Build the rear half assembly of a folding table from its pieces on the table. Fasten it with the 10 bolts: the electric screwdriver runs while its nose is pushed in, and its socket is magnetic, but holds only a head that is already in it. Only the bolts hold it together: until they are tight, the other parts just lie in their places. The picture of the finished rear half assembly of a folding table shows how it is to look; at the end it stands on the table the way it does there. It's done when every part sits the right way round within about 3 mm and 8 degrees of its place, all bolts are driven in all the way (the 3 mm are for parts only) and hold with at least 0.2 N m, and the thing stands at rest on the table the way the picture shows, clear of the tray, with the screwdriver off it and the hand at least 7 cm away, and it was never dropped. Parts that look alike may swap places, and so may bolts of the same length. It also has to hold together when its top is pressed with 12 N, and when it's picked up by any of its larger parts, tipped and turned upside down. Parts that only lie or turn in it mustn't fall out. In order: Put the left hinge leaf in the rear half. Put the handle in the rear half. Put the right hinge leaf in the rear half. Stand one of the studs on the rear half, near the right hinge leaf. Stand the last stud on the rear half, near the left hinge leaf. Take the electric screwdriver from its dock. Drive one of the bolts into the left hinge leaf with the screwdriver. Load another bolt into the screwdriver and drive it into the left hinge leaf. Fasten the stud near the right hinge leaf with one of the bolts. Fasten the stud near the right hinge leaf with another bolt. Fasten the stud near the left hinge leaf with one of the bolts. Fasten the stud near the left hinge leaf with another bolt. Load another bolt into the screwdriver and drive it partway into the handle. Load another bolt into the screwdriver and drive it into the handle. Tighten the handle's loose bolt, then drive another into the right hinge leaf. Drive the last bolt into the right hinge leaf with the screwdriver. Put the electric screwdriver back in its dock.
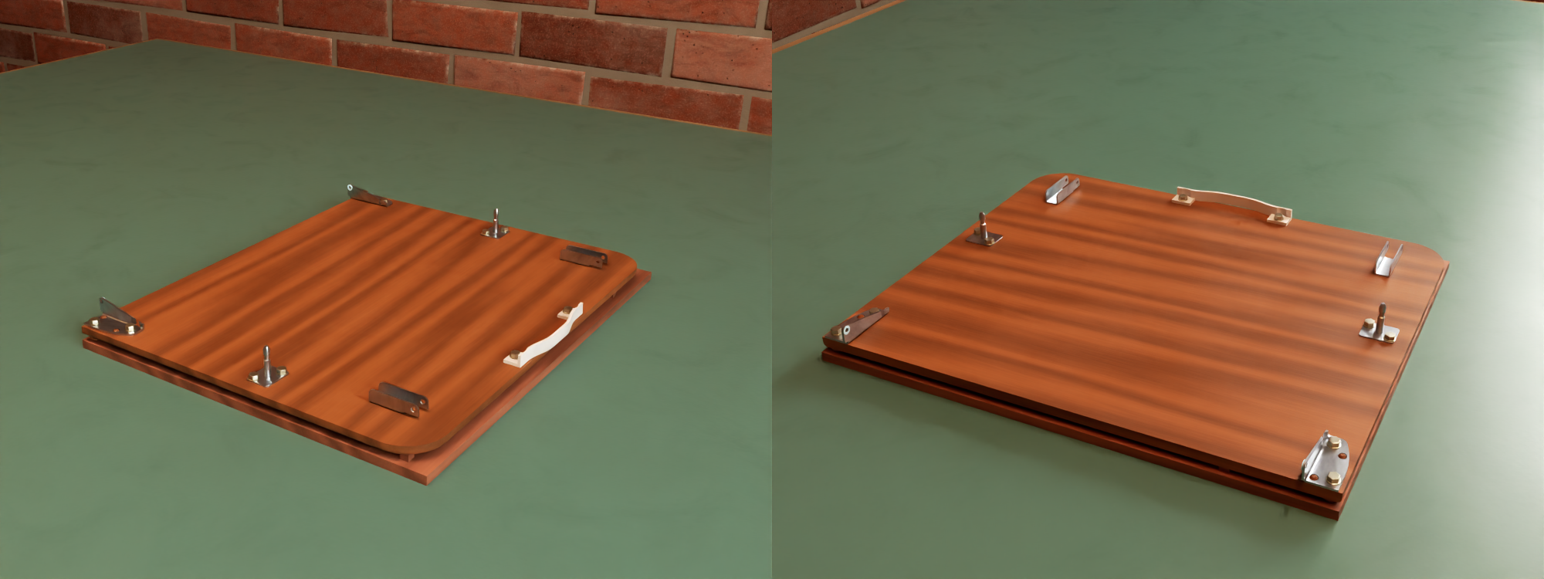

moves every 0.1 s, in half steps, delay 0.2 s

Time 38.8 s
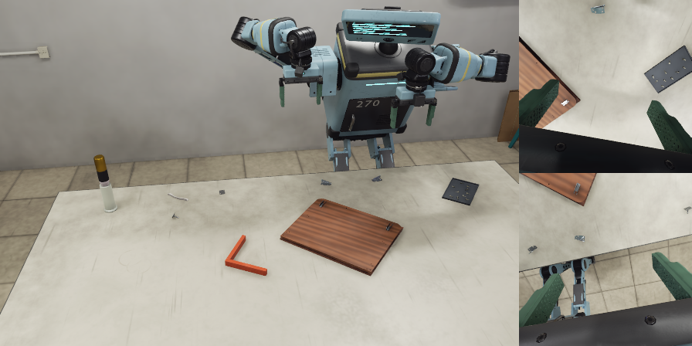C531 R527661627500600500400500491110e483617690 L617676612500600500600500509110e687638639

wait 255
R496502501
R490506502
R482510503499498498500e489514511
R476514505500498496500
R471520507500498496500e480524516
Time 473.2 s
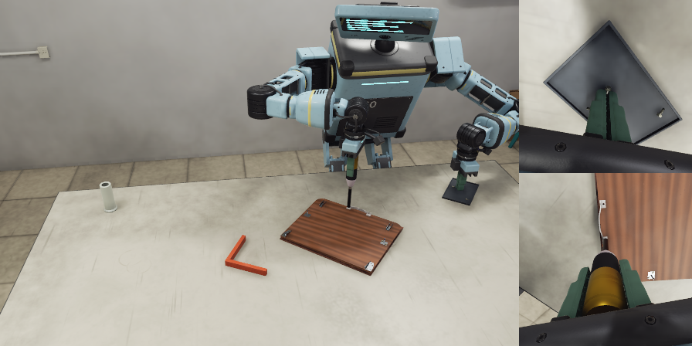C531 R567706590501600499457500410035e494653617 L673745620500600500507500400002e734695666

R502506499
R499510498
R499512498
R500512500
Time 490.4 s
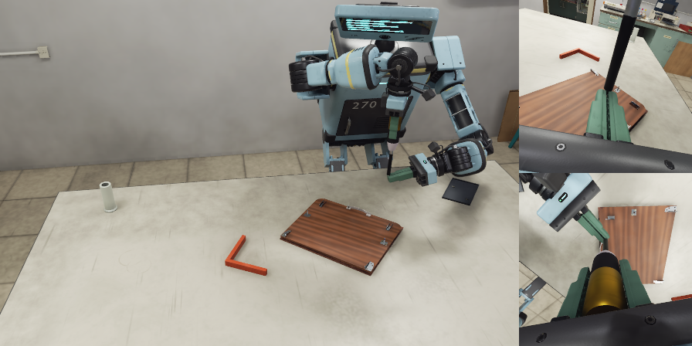C531 R591662569501600500463500407035e529627609 L591700569403523492492500600001e685709634

hold
hold
hold
hold
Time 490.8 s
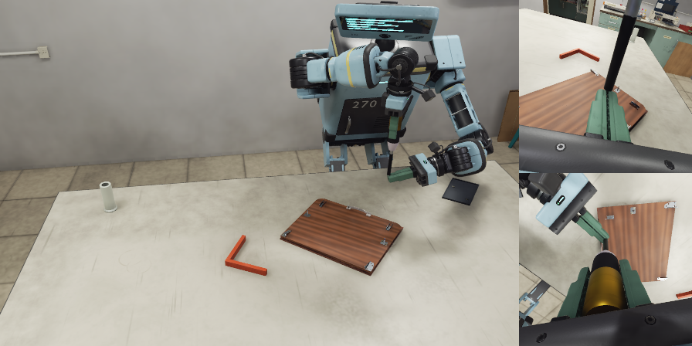C531 R591662568500600500455500410035e529627609 L591699569403523492492500600001e685709634

hold
hold
hold
R501498502
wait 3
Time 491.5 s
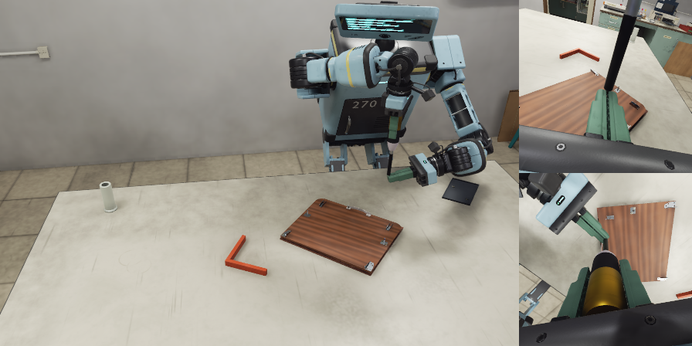C531 R591662569500600500455500410035e529627609 L591699569403523492492500600001e685709634

L500502500500500500515
L500502500500500500510
hold
L498498501
hold
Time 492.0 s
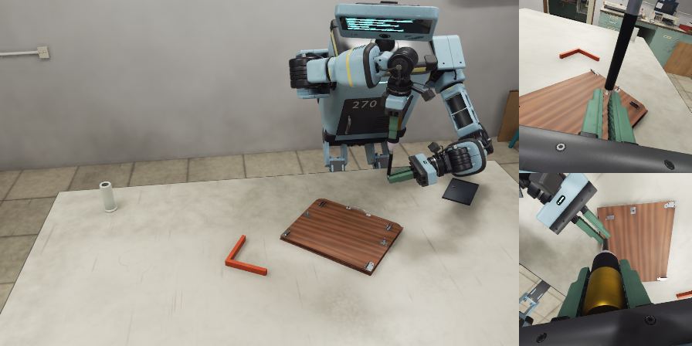C531 R591662569501600500456500410035e529627609 L591700569403523492492500600016e685709634

hold
hold
hold
hold
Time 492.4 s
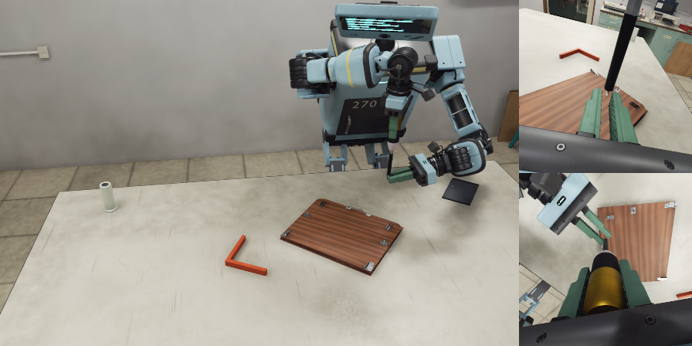C531 R591662569501600500456500410035e529627609 L591700569403523492492500600011e685709634

hold
L503500501
R497496503 L518500502
R495496508 L536502505502500499500
R487522516 L558508518514496491500
R480556521500498500500e458524501 L574516532525494482500
R477578519 L572524543537488475500
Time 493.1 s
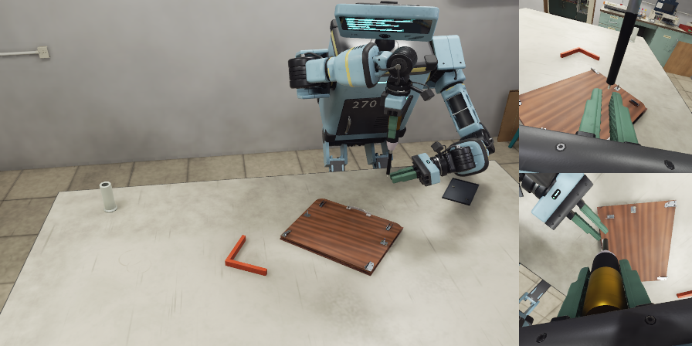C531 R590662570501600500456500410035e526628610 L596700570403524492492499600011e691709636

R479580519 L565528552544484470500
R483580522e461536500 L563530553545480468500
R484584525 L562536555547476465500e560470522
R485578523e471534503 L562536555545474466500
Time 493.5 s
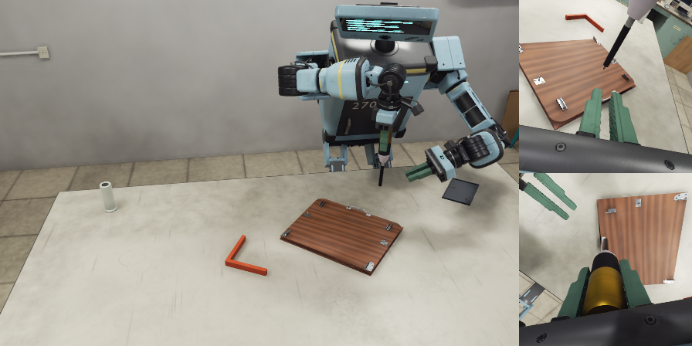C531 R586679574501600500456500410035e517636609 L612705579411545493479474594011e708704642

R488574520502498499500 L565538557543470466500
R495548510 L565528552540468465500
R497536503 L566534554538466466503
R499516498 L568530553536462465500
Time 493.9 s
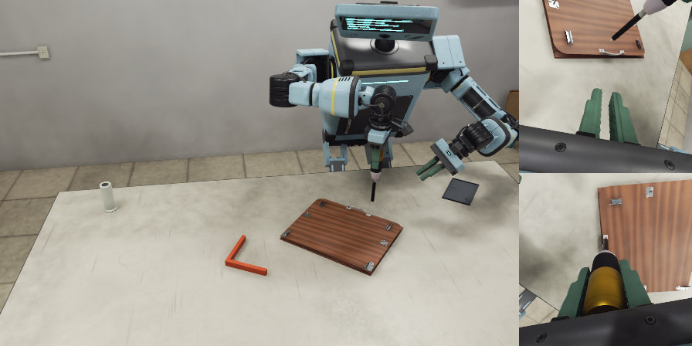C531 R583697579501600500457501410035e512643609 L627714593430571494447454571011e719698647

R500504500 L566528554533460464496
L566526554529460465500
L566528556527458464500
L567528558522454464500
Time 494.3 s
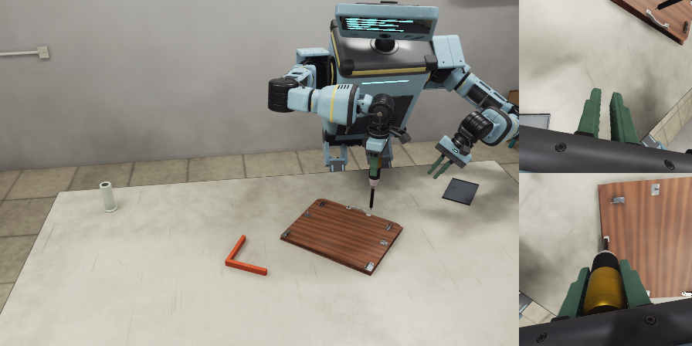C531 R583699579501600500457501410035e512644609 L640719603450586496421456543010e727693652

L569526557521454464500
L568526555517454466500
L568526553514452465500
L559536548511456466500
